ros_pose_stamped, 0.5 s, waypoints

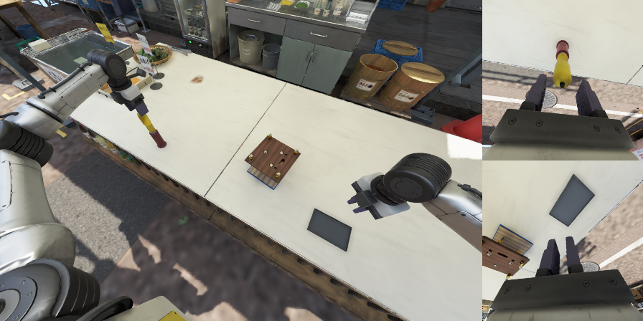R 502 -184 229, 0 0 -100, -70 -71 0, 15. L 462 658 237, 0 0 -100, 1 -100 0, 52. Base. Head 30 58. Camera 220 35 678, 46 27 -85, 50 -87 0
right_pose: {position: {x: 0.5017, y: -0.1844, z: 0.2288}, orientation: {x: 0.925, y: -0.381, z: 0.000, w: 0.001}}
right_gripper: {position: 0.0150}
left_pose: {position: {x: 0.4624, y: 0.6579, z: 0.2373}, orientation: {x: -1.000, y: -0.003, z: 0.001, w: 0.002}}
left_gripper: {position: 0.0524}
base: {forward: 0.0000, left: 0.0000, turn_left: 0.000}
head: {pan: 0.525, tilt: 1.012}

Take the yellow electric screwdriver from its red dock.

right_pose: {position: {x: 0.5017, y: -0.1846, z: 0.2286}, orientation: {x: 0.925, y: -0.381, z: 0.000, w: 0.001}}
left_pose: {position: {x: 0.4633, y: 0.6585, z: 0.1802}, orientation: {x: -1.000, y: -0.003, z: 0.001, w: 0.001}}
left_gripper: {position: 0.0506}
